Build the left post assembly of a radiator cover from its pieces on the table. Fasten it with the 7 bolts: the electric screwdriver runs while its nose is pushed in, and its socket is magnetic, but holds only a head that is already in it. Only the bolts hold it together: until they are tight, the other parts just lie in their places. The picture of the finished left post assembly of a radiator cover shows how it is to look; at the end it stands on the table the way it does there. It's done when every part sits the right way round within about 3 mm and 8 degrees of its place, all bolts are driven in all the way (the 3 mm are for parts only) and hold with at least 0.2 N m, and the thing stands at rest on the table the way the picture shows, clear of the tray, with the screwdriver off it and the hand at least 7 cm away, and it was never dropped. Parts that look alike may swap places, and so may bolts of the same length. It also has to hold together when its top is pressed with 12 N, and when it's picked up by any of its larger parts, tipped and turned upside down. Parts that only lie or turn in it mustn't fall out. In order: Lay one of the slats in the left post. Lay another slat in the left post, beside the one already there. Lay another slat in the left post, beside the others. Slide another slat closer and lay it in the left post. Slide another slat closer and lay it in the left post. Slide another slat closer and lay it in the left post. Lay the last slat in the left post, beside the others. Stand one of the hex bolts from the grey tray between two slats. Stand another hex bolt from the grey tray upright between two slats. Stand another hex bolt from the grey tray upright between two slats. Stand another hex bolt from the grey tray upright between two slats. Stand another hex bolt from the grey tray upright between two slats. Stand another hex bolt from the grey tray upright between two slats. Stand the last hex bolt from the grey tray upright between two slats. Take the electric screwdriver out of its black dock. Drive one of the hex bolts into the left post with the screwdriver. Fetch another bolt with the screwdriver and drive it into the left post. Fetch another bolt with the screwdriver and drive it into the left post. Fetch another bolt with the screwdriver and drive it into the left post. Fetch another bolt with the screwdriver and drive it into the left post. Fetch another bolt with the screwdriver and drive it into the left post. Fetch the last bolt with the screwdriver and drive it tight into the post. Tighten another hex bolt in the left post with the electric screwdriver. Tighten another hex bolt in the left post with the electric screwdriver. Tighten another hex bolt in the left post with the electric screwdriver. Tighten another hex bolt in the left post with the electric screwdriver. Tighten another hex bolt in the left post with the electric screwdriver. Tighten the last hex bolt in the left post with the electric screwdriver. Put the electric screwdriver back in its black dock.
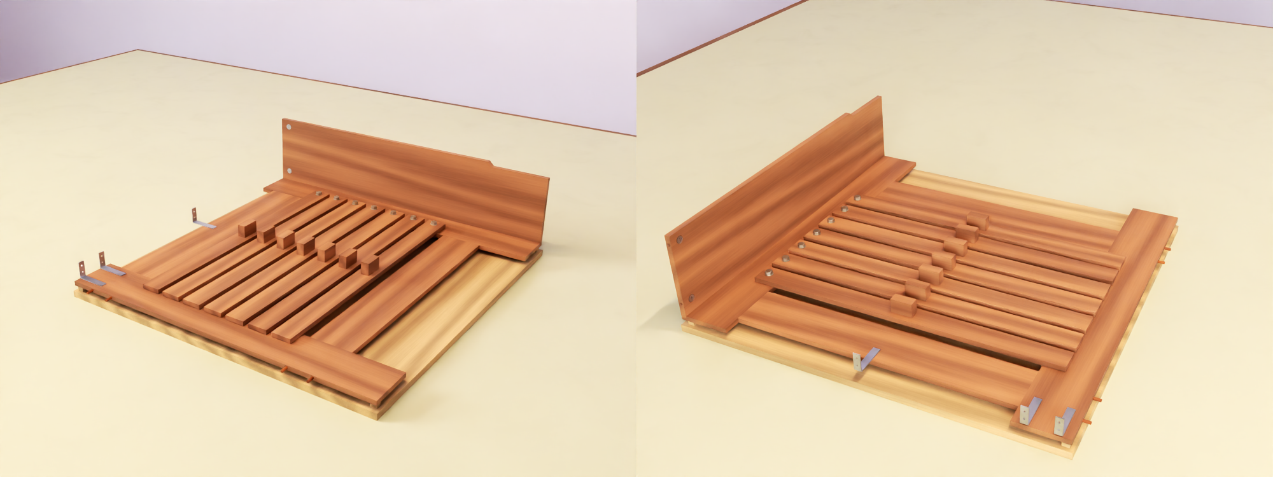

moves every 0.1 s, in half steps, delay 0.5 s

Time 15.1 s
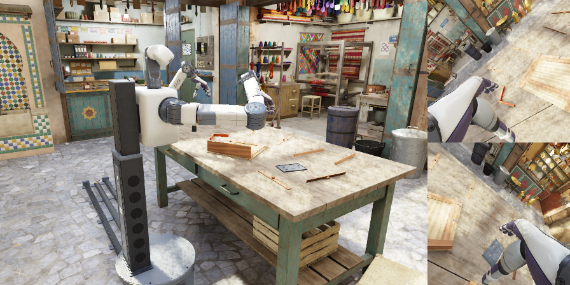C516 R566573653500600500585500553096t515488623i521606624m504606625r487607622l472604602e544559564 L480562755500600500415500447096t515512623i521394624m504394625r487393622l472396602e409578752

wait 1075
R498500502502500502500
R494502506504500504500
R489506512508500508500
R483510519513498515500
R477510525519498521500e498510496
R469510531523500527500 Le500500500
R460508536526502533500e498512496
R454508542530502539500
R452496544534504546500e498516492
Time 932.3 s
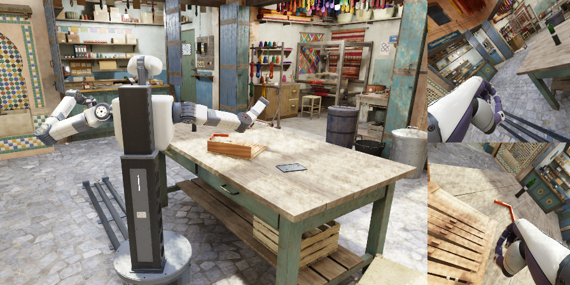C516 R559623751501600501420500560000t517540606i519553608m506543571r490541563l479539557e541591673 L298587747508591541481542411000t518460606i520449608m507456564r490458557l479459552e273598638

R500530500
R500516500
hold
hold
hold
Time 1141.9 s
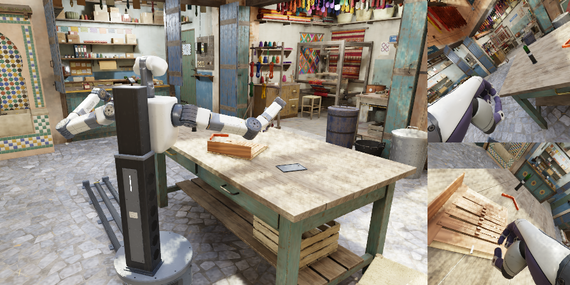C516 R581617708500600500433500574001t518535606i518559608m506543574r490540566l479539559e550592638 L341587772520591537456542421000t517459606i520450607m507456564r489457557l479459552e284598672

B500498475
B499499488
hold
hold
hold
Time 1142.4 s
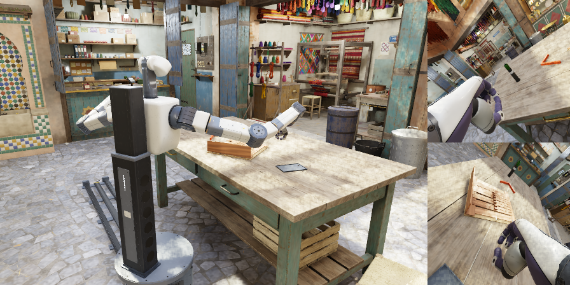C516 R598617664500600500451500587001t518535606i518559608m506543574r490540566l479539559e551592602 L378587781528591531439542433000t517459606i520450607m507456564r489457557l479459552e301598699

hold
hold
hold
hold
hold
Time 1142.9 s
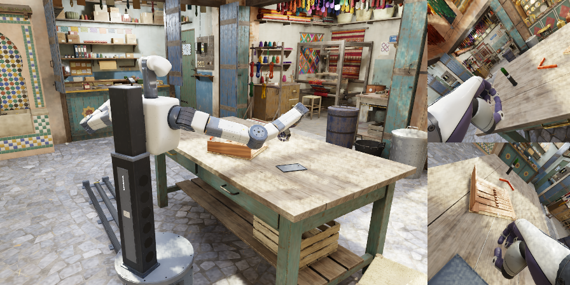C516 R599616658500600500454500589001t518535606i518559608m506543574r490540566l479539559e551592595 L384587781529591531437542435000t517459606i520450607m507456564r489457557l479459552e305598703

L500500500
hold
hold
hold
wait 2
R502502498500504500500
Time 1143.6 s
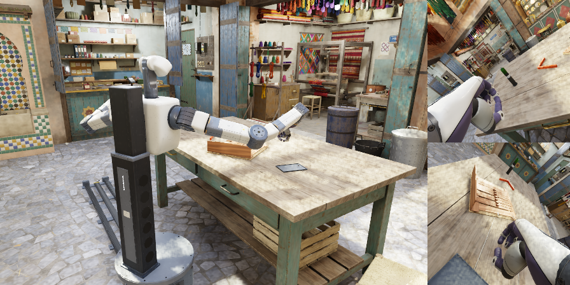C516 R599617658500600500454500589001t518535606i518559608m506543574r490540566l479539559e551592595 L384587781529591531437542435000t517459606i520450607m507456564r489457557l479459552e305598703

R504502498500508500500
R506504494502518500500
R510508492502526498500
R514510491502532498500
R514510491504534498500
R514510491504536498500
R514510491502536500500
R516510491502536500500
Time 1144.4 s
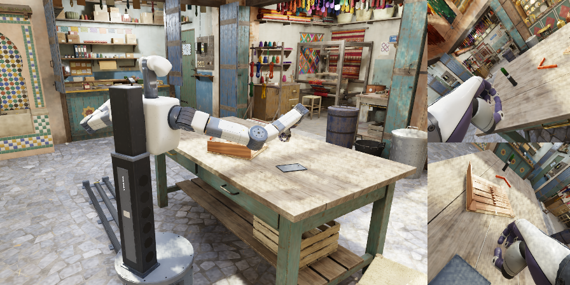C516 R600617657500600500462500592001t518535606i518559608m506543574r490540566l479539559e551593593 L384587781529591531437542435000t517459606i520450607m507456564r489457557l479459552e305598703

R517512489504538498500
R517512489504538498500
R515510489504536498500
R514510491502536498500
R516512491502538498500
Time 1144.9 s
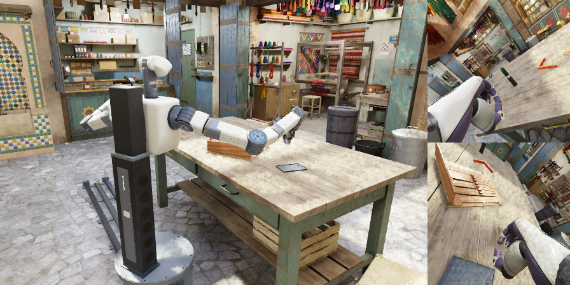C516 R604620655501600502492498600001t518535606i518559608m506543574r490540566l479539559e548595583 L384587781529591531437542435000t517459606i520450607m507456564r489457557l479459552e305598703

R516512491504538498500
R514512491504536498500t500501500
R514512491502536498500e493484474
R514512491502536498500
R516512491502536498500
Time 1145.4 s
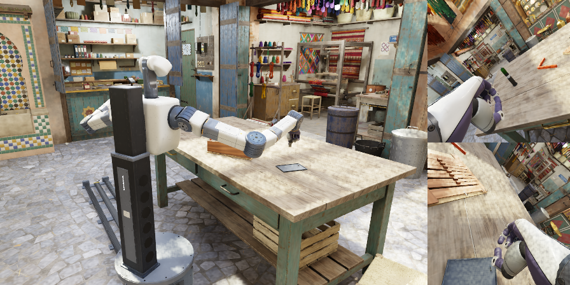C516 R609623652504600504526495597001t518535606i518559608m506543574r490540566l479539559e546595574 L384587781529591531437542435000t517459606i520450607m507456564r489457557l479459552e305598703

R516512491504538498500
R514512491504538498500
R515512489504538498500
R514512491502536498500
R516512491502536498500
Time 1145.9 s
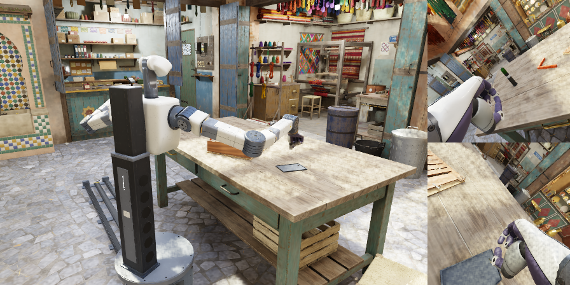C516 R613626650506600505555492583000t518536606i518559608m506543574r490540566l479539559e544592567 L384587781529591531437542435000t517459606i520450607m507456564r489457557l479459552e305598703

R516516491502536498500
R516518491502538498500
R514526493502534498500
R510532494502526498500
R506536496502516500500
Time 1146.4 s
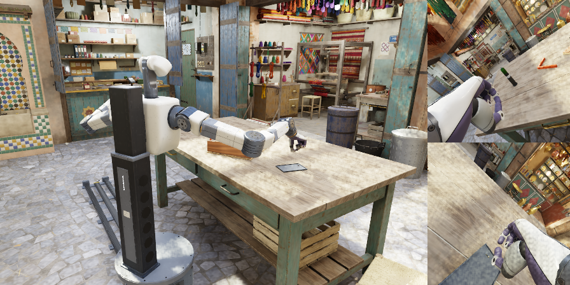C516 R617629648510599505579489560000t518536606i518559608m506543574r490540566l479539559e543592565 L384587781529591531437542435000t517459606i520450607m507456564r489457557l479459552e305598703

R502534498
R500522500
hold
hold
R500500500
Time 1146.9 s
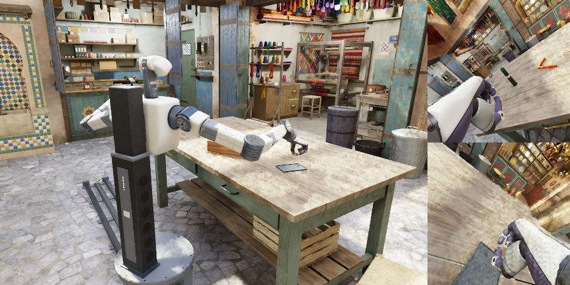C516 R621635646512599505593487535000t518536606i518559608m506543574r490540566l479539559e543597567 L384587781529591531437542435000t517459606i520450607m507456564r489457557l479459552e305598703

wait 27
R500502500
R500514500
R500528500498500500500
R500536500
R502532500
R502526498
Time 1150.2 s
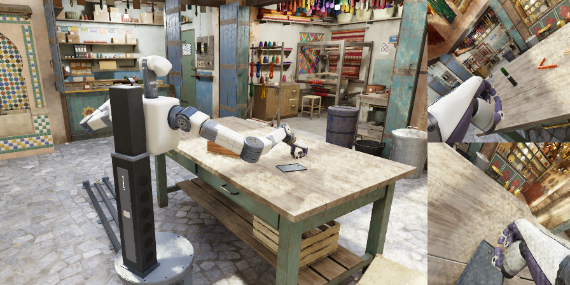C516 R621639645512599505593487534000t518536606i518559608m506543574r490540566l479539559e542599568 L384587781529591531437542435000t517459606i520450607m507456564r489457557l479459552e305598703

R500524500 L500500500
R500520500
R500514500
R500510500
R500508500
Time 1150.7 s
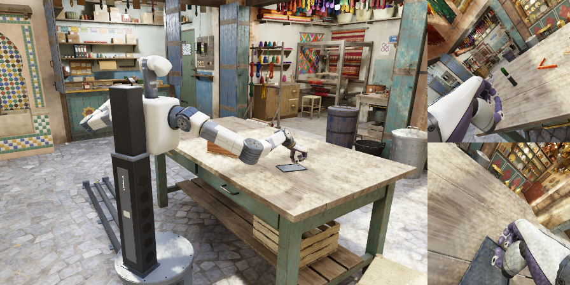C516 R621645646512599504593487534000t518536606i518559608m506543574r490540566l479539559e541602569 L384587781529591531437542435000t517459606i520450607m507456564r489457557l479459552e305598703

hold
Ri500499500
hold
hold
Rt499499501
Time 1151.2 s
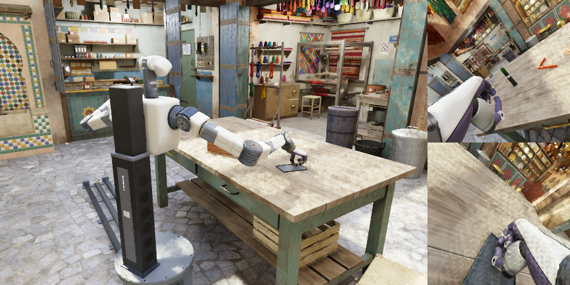C516 R621650645512599504593487534000t518536606i518559608m506543574r490540566l479539559e540604569 L384587781529591531437542435000t517459606i520450607m507456564r489457557l479459552e305598703

hold
Rt500503501i501495500
R502504500
Rt500503500i501494499
Rt500503500
R500498500t500500501i500499500
R500504500t500499499i500499499m500500499r500500499l500500499
Rt500499499m500500498r500500498l500500498
Rt500501499i500497499m500500497r500500497
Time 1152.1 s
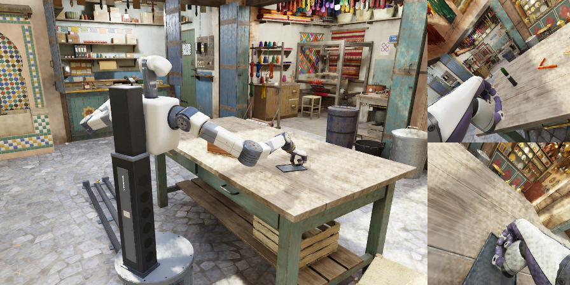C516 R621650645512599504593487534000t518539606i519555608m506543574r490540566l479539559e540604570 L384587781529591531437542435000t517459606i520450607m507456564r489457557l479459552e305598703

R500502500i500498500
R500498500l500500499
R500494500r500501499
R500490500
R500484500m500500499
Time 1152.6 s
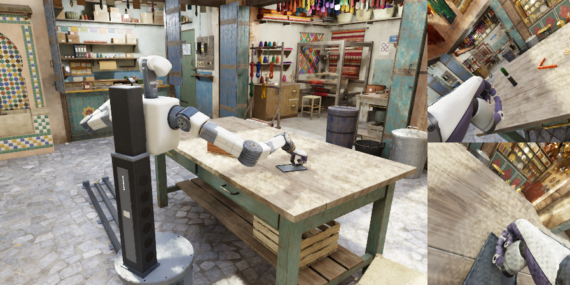C516 R621650645512599504593487534000t518539605i519553607m506543573r490540565l479539558e540604570 L384587781529591531437542435000t517459606i520450607m507456564r489457557l479459552e305598703

R500476500
R500472500
R500468500
R500470500
R500472500
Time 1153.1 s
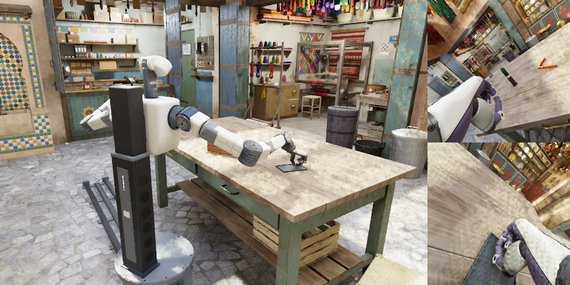C516 R621649645512599504593487534000t517539606i519552608m506543571r490541562l479539557e541604569 L384587781529591531437542435000t517459606i520450607m507456564r489457557l479459552e305598703

R500478500
hold
hold
hold
hold
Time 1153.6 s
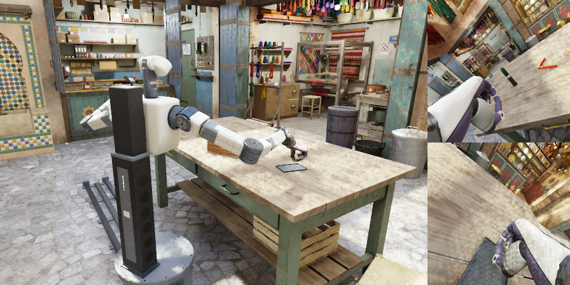C516 R621642645512599504593487534000t517539606i519552608m506543570r490541562l479539557e541601569 L384587781529591531437542435000t517459606i520450607m507456564r489457557l479459552e305598703

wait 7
R500498500
R500482500
R500462500
R500438500
R500426500
R502424500
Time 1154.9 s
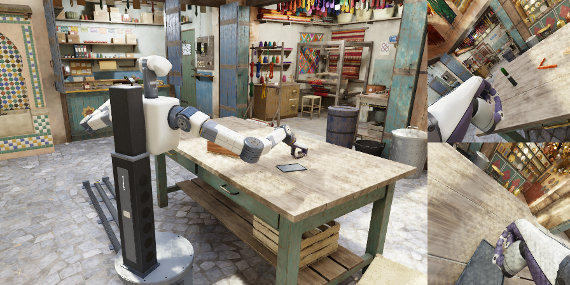C516 R621640645512599504593487534000t517539606i519552608m506543570r490541562l479539557e542600569 L384587781529591531437542435000t517459606i520450607m507456564r489457557l479459552e305598703

R500434500
R500448500
R500466500t500501500
R500482500
R500494500
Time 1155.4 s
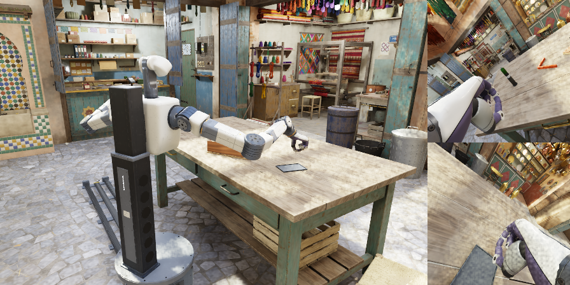C516 R621626645512599504593487534000t517539606i519552608m506543570r490541562l479539557e543596568 L384587781529591531437542435000t517459606i520450607m507456564r489457557l479459552e305598703

hold
hold
hold
hold
B500501500
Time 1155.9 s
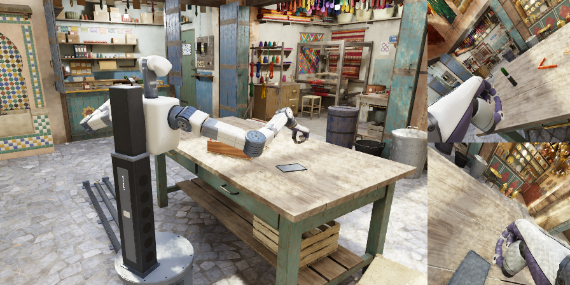C516 R621616645512599504593487534000t517539606i519552608m506543570r490541562l479539557e545593570 L384587781529591531437542435000t517459606i520450607m507456564r489457557l479459552e305598703

B502505499
B505511496
B509519494
B512526492
B514532491
B516538489
B518544487
B521549486
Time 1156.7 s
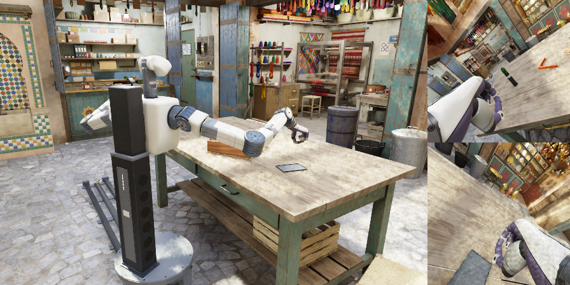C516 R620617646512599504593487533000t517539606i519552608m506543570r490541562l479539557e543593571 L384587783529591531437542435000t517459606i520450607m507456564r489457557l479459552e305598705

B522554484
B522558483
B523561482
B523565482
B523567481
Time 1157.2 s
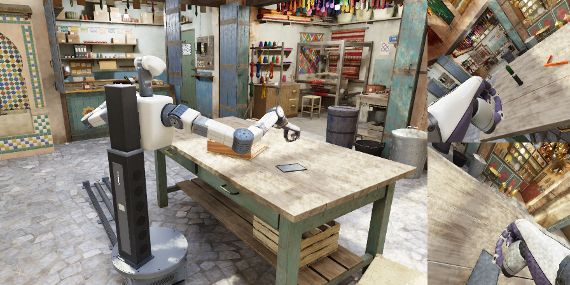C516 R610617655512599504595487530000t517539606i519552608m506543570r490541562l479539557e531593583 L379587801530591530434542438000t517459606i520450607m507456564r489457557l479459552e297598726

B523568481
B521569480
B520569481
B519567481
B518566481
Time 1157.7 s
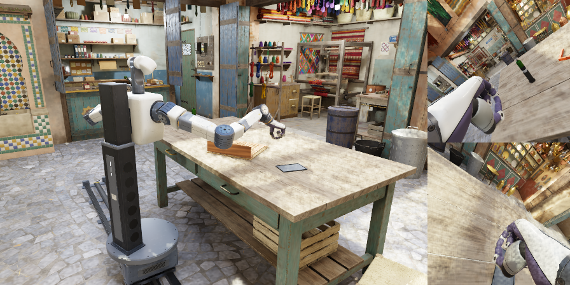C516 R593617671512599503596487524000t517539606i519552608m506543570r490541562l479539557e509593604 L372587831532591527430542442000t517459606i520450607m507456564r489457557l479459552e285598762

B516563482
B514561483
B512556485
B510551486
B509545488
